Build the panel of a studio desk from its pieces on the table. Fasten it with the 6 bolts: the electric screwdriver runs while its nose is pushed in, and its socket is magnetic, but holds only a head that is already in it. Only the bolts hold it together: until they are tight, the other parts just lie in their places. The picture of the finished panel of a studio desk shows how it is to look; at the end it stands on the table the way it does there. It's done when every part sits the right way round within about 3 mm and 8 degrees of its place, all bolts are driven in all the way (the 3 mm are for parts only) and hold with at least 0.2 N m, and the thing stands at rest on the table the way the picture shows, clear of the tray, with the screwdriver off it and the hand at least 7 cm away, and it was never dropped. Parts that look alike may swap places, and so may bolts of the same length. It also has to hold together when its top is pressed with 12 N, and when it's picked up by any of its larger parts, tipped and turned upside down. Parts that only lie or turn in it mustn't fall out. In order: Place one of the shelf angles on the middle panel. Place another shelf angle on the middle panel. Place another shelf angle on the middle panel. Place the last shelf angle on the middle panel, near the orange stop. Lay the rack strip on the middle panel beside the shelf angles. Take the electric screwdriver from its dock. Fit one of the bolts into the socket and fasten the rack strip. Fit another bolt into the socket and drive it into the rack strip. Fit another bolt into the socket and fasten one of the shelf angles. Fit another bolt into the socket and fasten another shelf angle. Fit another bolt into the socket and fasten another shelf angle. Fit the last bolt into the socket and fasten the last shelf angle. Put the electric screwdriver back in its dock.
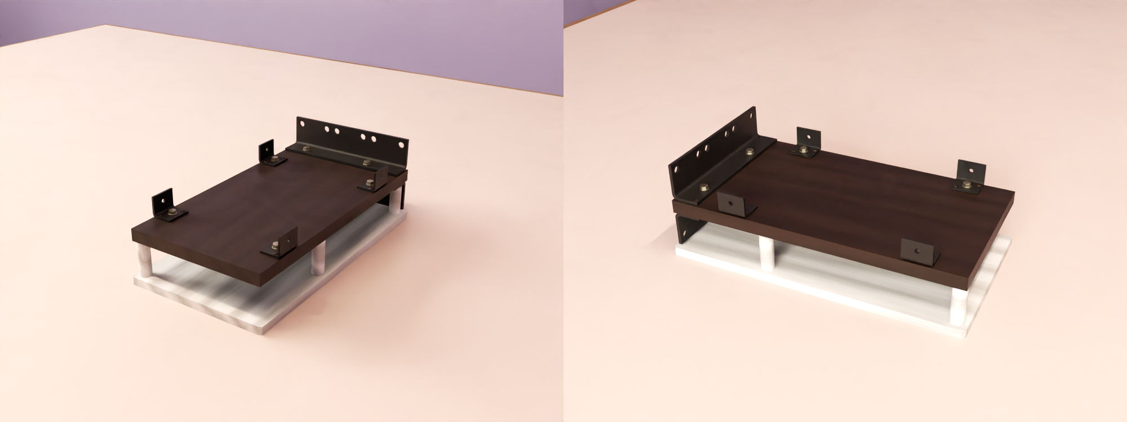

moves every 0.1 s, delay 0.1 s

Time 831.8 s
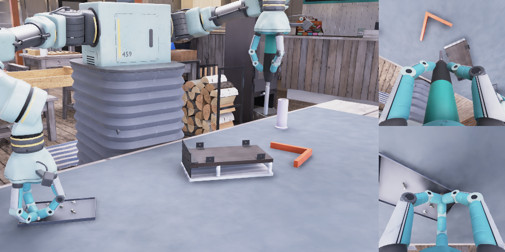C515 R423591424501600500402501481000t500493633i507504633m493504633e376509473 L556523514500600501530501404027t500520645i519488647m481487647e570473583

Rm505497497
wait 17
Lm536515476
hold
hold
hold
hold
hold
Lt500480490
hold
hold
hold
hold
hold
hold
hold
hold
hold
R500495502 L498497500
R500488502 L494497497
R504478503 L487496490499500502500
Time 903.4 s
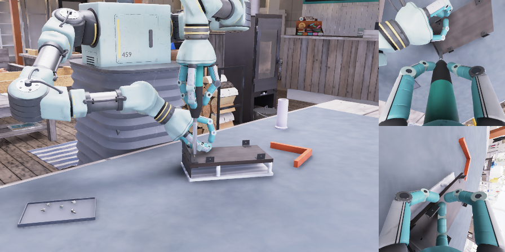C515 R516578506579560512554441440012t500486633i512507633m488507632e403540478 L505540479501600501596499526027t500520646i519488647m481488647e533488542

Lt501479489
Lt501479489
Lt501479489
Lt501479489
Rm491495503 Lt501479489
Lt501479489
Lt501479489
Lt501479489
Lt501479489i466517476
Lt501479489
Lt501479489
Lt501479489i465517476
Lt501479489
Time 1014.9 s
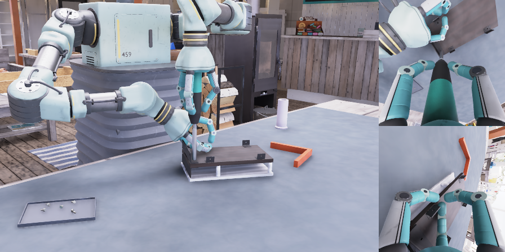C515 R516578506580559512554440441012t500486633i512507633m488507633e402540478 L504544479501600499598499519031t500523647i522488647m480489647e534490543

Rm486495505
Lm504503499
hold
Li496502499
Lt500496498
hold
Lm504502498
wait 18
Lt500496499
hold
hold
Rm485495505 Li496503498
hold
hold
hold
hold
hold
Rm486495505
hold
hold
hold
hold
hold
Lt500490496i488507495m512506495
Lt500481491i478513488m523513487
Lt500473485i468519479m532518478
hold
L500497501
L501494501
L501487501
L501477501
L500472502
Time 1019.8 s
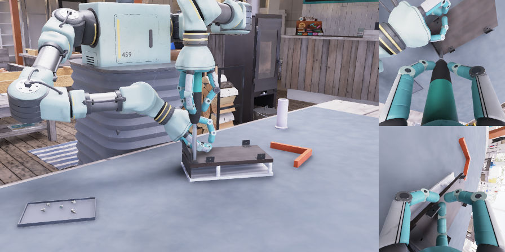C515 R516578506580559512554440441012t500486633i512507633m488507633e402540478 L504544479501600499598499519028t500521646i521489646m482490646e534490543

L500475502
R500504501t500498500i502501500m484497505 L500483501
R500498501m483497505 L501490501
R499489501i502501500
R496478501
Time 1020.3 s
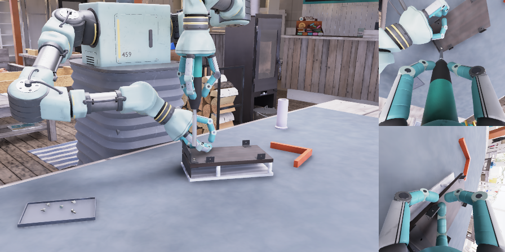C515 R516578506579560512554440440014t500484633i513507633m486507633e403540478 L504535479501600499598499519027t500521646i521489646m482490646e533484543

R488469499502501501500m488498503
R478464495504503502500m501502499
R468470488508507506500m510502496
R461482478514513511500m513502496
R458493471519519516500m510502497 L500498502
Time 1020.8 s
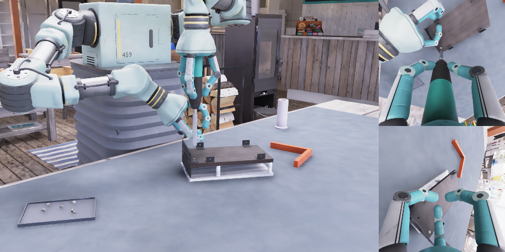C515 R509567504578562512553445435022t500484633i514508633m476506636e397531475 L504535479501600499598499519027t500521646i521489646m482490646e533483543

R458499467522523518500
R457500465522524518500t500501499i498499499m504501498 Lm531516479
R456501463521525518500t500503498i495497497m505498497
R455501462519526517500t500505497i493496496m506497496
R456501463518528517500t500500501i501501501m500500501
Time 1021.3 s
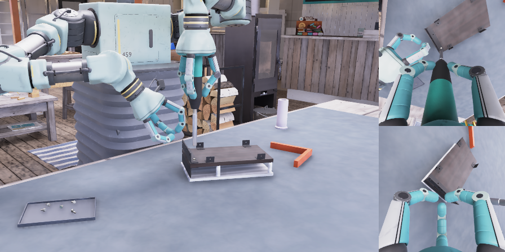C515 R489566488563577510536483408013t500485632i512507632m487507632e382522474 L504535479501600499598499519027t500521646i521489646m482490646e533483543

R456501464516529518500t500499502i503502502
R457501465515529518500
R458500465514530517500
R458500465513530517500
R458499464511531516500t500501500m501500500 Li468518479
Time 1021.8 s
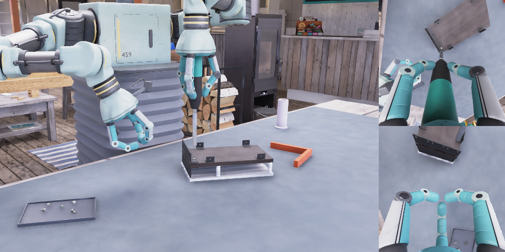C515 R469567472545589508492512401013t500485633i512507632m487507633e373515475 L504535479501600499598499519027t500521646i521489646m482490646e533483543

R459498465510532516500
R459498465508533516500
R459499465507533516500i499500500
R459499465505533516500i499499500
R458500466504533516500
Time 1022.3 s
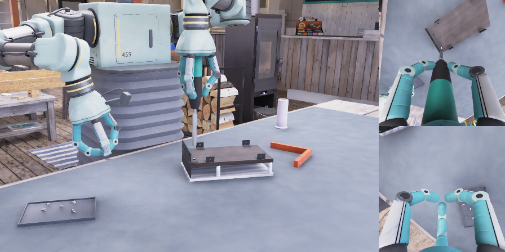C515 R450568455525597505442519421012t500486633i513507632m488507632e368510476 L504535479501600499598499519027t500521646i521489646m482490646e533483543

R459502467502532515500
R461505469501530514500
R466509473500525511500
R474512478499518508500
R480516483499511505500
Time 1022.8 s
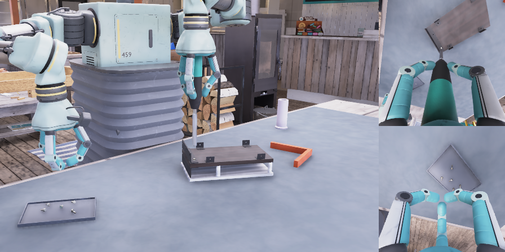C515 R431570440505600502410506458011t500486633i512507632m488507632e368507476 L504535479501600499598499519027t500521646i521489646m482490646e533483543

R485520488499506503500
R488523491499503502500
R490525494
R492523495
R493520497
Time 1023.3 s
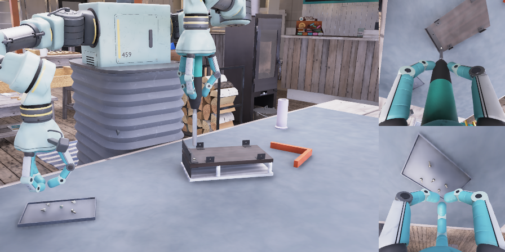C515 R424580433500600501405501468011t500486633i512506632m488507632e368510476 L504535479501600499598499519027t500521646i521489646m482490646e534483543

R495513499
R498506500
hold
hold
hold
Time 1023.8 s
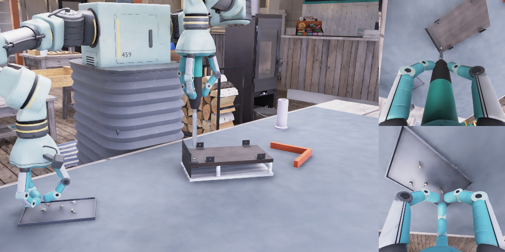C515 R422586432500600501405500468011t500486633i512506632m488507632e369513476 L504535479501600499598499519027t500521646i521489646m482490646e534483543

hold
hold
hold
hold
hold
hold
hold
hold
hold
hold
hold
hold
Li468517478
hold
hold
hold
Lm531516478
hold
hold
hold
hold
hold
Li468518478
hold
hold
hold
hold
hold
hold
hold
hold
hold
hold
hold
Lt501475486
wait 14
Lt501475486m532515478
Lt501475486
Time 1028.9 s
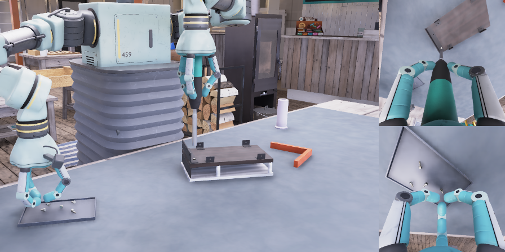C515 R422586432500600501405500468011t500486633i512506632m488507632e369513476 L504535479501600499598499519027t500521646i521489646m482490646e534483543

Lt501475486
Lt501475486
Lt501475486
Lt501475486
Lt501475486
Lt501475486m531516478
Lt501475486
Lt501475486
Lt501475486
Lt501475486
Lt501475486
Lt501475486
Lt501475486
Lt501475486
Lt501475486
Lt501475486
Lt501475486
Lt501475486
Lt501475486
Lt501475486
Lt501475486
Lt501475486
Lt501475486
Lt501475486
Lt501475486
Lt501475486
Lt501475486
Lt501475486
Lt501475486
Lt501475486
Lt501475486
Lt501475486
Lt501475486
Lt501475486
R500499501500499500500 Lt501475486
R499501501500496500500 Lt501475486
R499504501500492500500 Lt501475486
R499507501499489500500 Lt501475486
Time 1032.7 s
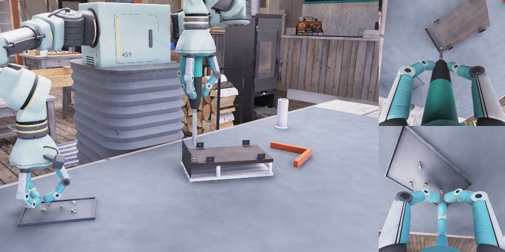C515 R422587432500600501406501465011t500486633i512506632m488507632e369513476 L504535479501600499598499519027t500521646i521489646m482490646e534483543

R499509501499488500500 Lt501475486
R500508500499491500500 Lt501475486
R500506501 Lt501475486
Lt501475486i467517478
Lt501475486
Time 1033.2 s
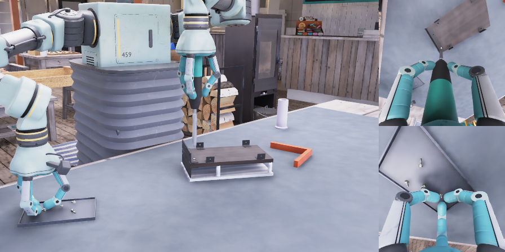C515 R422591431500600500412500453011t500486633i512506632m488507632e369514476 L504535479501600499598499519027t500521646i521489646m482490646e534483543

Lt501475486
Rt500505500i496498500m504497500 Lt501475486
Lt501475486
Rt500505500i496498500m504497500 Lt501476486
Rt500505500i496498500m504497500 Lt501476486
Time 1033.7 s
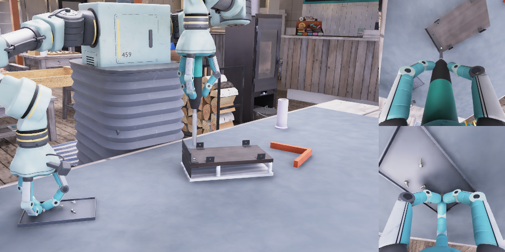C515 R422591431500600500412500453003t500491633i509505632m491505633e369515476 L504535479501600499598499519027t500521646i520488646m482490646e534483543

Rt500505500i496498500m504498500 Lt501476487
Rt500502500i498499500m502499500 Lt501476487
R500499501t500502498i497498497m503498497 Lt501476487
Rt500503496i495497495m505497495 Lt501476487
Lt501476487
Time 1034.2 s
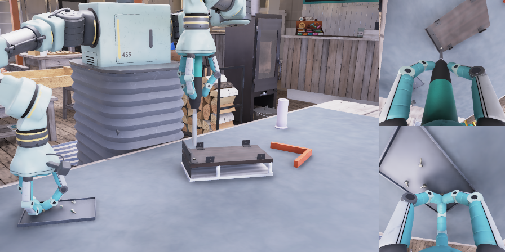C515 R422591431500600500411500454000t500493633i507504633m493504633e369515476 L504535479501600499598499519027t500521646i520488646m482490646e534483543

Rt500505497i495496496m506496496 Lt501476487
Lt501476487
Lt501476487
Lt501476487
Lt501476487
Lt501476487
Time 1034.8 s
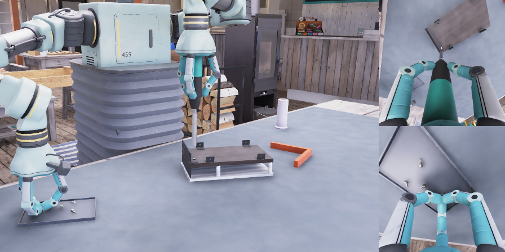C515 R422591431500600500411500453000t500493633i507504633m493504633e369515476 L504535479501600499598499519027t500521646i520488646m482490646e533483543

Rt500504498i494496496 Lt501476487
Lt501476487
Lt501476487
Lt501476487
Lt501476487
Lt501476487
Ri494496495 Lt501476487
Lt501476487
Lt501476487
Lt501476487
Lt501476487
Lt501476487
Ri494495495 Lt501476487
Lt501476487
Lt501476487
Lt501476487
Lt501476487
Lt501476487
Lt501476487i467518477
Lt501476487
Lt501476487
Lt501476487
Lt501476487
Ri494495494 Lt501476487
Lt501476487
Lt501476487
Lt501476487
Lt501476487
R500494502 L499497502500500501500t501476487
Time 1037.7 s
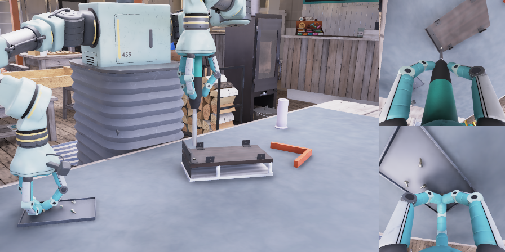C515 R422591431500600500411500453000t500493633i507504633m493504633e369515476 L504535479501600499598499519027t500521646i520488646m482490646e533483543

R500487503 L497496501t501476487
R503476504 L495493500499500502500t501476487
R507466507t500503498 L492490499499500503500t501476487
R515458513 L489487498499500504500t501476487
R522454520501499499500 L487485497499500505500t501476487
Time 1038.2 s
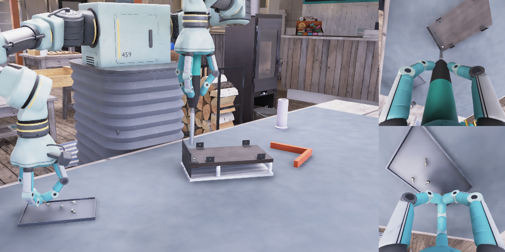C515 R423584432500600500412500453000t500493633i507504633m493504633e368512476 L502533478499600499598501519027t500521646i520488646m482490646e533483543

R530457526502495494500 L484483496498500506500t501476487
R536462529504489487500i494495494 L482481495498500508500t501476487
R537473531505484479500 L480479495498500508500t501476487
R536482530506480474500 L479477494498500508500t501476487
R532491529505478470500 L478477494498500508500t501476487
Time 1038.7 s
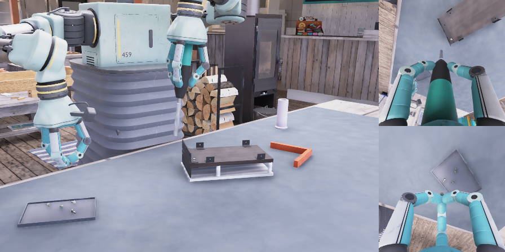C515 R436567443513599504418513444000t500493633i507504633m493504633e367507476 L495527475489599497597512519027t500521646i520488646m482490646e529481541

R531495527503478468500 L479478494498501508500t501476487
R530498527501479467500 L480481494498501508500t501476487
R531500526499480467500 L482485495498500507500t501476487
R531501526497482466500 L484493496499500506500t501476487
R531501526496483466500 L487501498t501476487
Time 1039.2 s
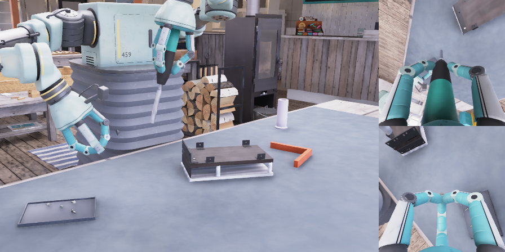C515 R451564455553582519456547423000t500493633i507504633m493504633e360513481 L485518471477597494595524518027t500521646i520488646m482490646e523479539

R531501526494485465500 L490508499500500502500t501476487m531516479
R530501525493487466500 L493510501t501476487
R524502521493490471500 L497509502t501476487
R518501515495494479500 L499505503t501476487
R511500509497497487500 L500502503t501476487
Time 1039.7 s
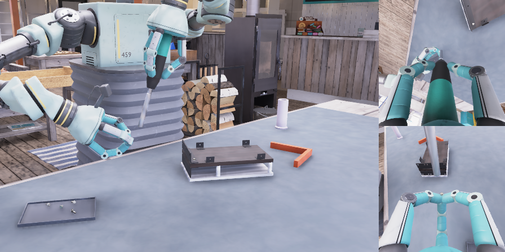C515 R466565466582549530501551414000t500493633i507504633m493504633e358526485 L481522470474596494595527518027t500521646i520488646m482490646e521482538

Lt501476487
L500498502t501476487
Lt501476487
Lt501476487
Lt501476487
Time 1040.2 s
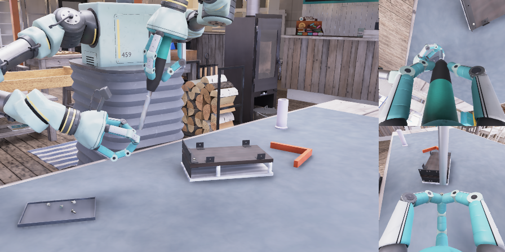C515 R469565468586540531509548413000t500493633i507504633m493504633e358530487 L480523470474596494595527518027t500521646i520488646m482490646e521482538

Lt501476487
Lt501476487
Lt501476487
Lt501476487
Lt501476487i467519476
Lt501476487
Lt501476487
Lt501476487
Lt501476487
Lt501476487
Lt501476487
Lt501476487
Lt501476487
Lt501476487
Lt501476487
Lt501476487
Lt501476487
Lt501476487
Lt501476487
Lt501476487
Lt501476487
Lt501476487
Lt501476487
Lt501476487
Lt501476487
Lt501476487
Lt501476487i466518476
Lt501476487
Lt501476487
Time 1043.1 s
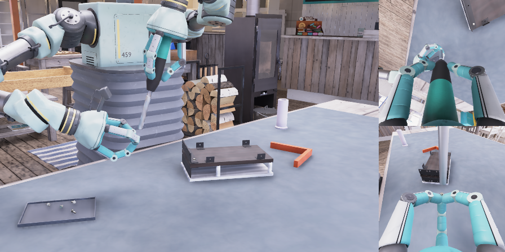C515 R469565468586540531509548413000t500493633i507504633m493504633e358530487 L480523470474596494595527518027t500521646i520489646m482490646e521482538

Lt501476487i467518476
Lt501476487
Lt501476487
Lt501477488m531515479
Lt501477488
Lt501477488
Lt501476488
Lt501476488i466518476
Lt501476488
Lt501476487
Lt501476487i467518476
Lt501476487
Lt501476487
Lt501476487
Lt501477487
Lt501477487
Lt501476487
Lt501477487
Lt501477487
Lt501477487
Lt501477487
Lt501477487
Lt501477488
Lt501477488
Lt501477488
Lt501477487
Lt501477487
Lt501477487
Lt501477487
Lt501477487
Lt501477487
Lt501477487
Lt501477487
Lt501477487
Lt501477487
Lt501477487
Lt501477487
Lt501477487
Lt501477487
Lt501477487
Lt501477487
Lt501477487
Lt501477487
Lt501477487
Lt501477487
Lt501477487
Lt501477487
Lt501477487
Lt501477487
Lt501477487
Lt501477487
Lt501477487
Lt501477487
Lt501477487
Lt501477487
Lt501477487
Lt501477487
Lt501477487
Lt501477487
Lt501477488
Lt501477488
Lt501477487
Lt501477487
Lt501477487
Lt501477488
Lt501477488
Lt501477487
Lt501477487
Lt501477487
Lt501477488
Lt501477488
Lt501477488
Lt501477487
Lt501477487
Lt501477488
L500499503t501477488
L499502503t501477488
L498506503t501477487m531514479
L497509502t501477487
L498509502t501477487
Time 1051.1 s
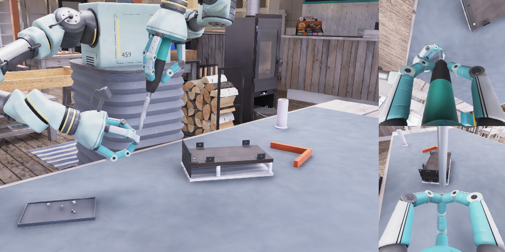C515 R469565468586540531509548413000t500493633i507504633m493504633e358530487 L480524470474596494595527518027t500521646i520488646m482490646e521483538

L498508503t501477488m531515479
L499505503t501477488i467518477
R500497502 Lt501477488
Lt501477487
Lt501477487
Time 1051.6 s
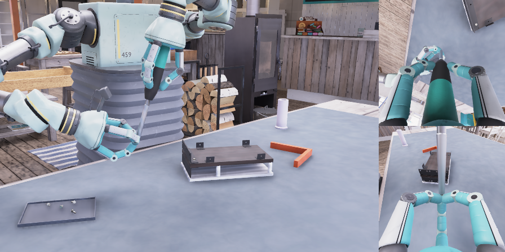C515 R469565468586540531509548413000t500493633i507504633m493504633e358530487 L479528470474596494595527518027t500520646i521488646m482489646e522486538

Lt501477487
Lt501477487
Lt501477487
Lt501477487
Lt501477487
Lt501477487
Lt501477487
Lt501477488
Lt501477488
Lt501477487
Lt501477487
Lt501477487
Lt501477488
Lt501477488
Lt501477488
Lt501477487
Lt501477487
Lt501477488
Lt501477488
Lt501477488
Lt501477488
Lt501477488i466518476
Lt501477488
Lt501477488
Lt501477488i467517477
Lt501477488
Lt501477487
Lt501477488i466518476
Lt501477488
Lt501477488
Lt501477488i467517477
Lt501477488
Lt501477488
Lt501477488i466518476
Lt501477488
Lt501477488
Lt501477488i467517477
